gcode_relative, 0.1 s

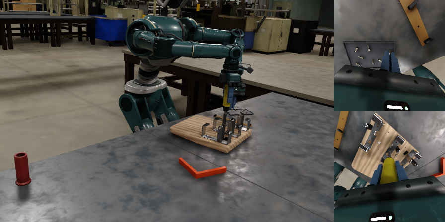R 505 -191 954, 1 1 -100, 71 -70 0, 33. L 408 167 802, 3 -11 -99, -81 -58 4, 3. Base. Camera 979 -1503 1353, -48 81 -33, 85 53 5

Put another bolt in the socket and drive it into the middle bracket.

T1 G91 G1 X0.9 Y9.1 Z12.9 A0.0 B0.0 C0.0 S0.1
T2 G91 G1 X9.7 Y-14.3 Z6.5 A-5.7 B-1.7 C-1.8 S0.1
